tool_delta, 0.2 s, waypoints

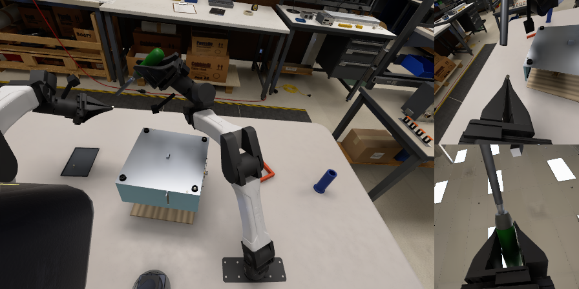R -189 307 593, -78 -62 -3, 2 3 -100, 29. L -307 467 593, 81 42 41, 22 43 -88, 1. Camera 1497, 9 71 70, 99 -12 0

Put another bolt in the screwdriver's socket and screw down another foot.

R501500500500500500490 L536488496501504479499
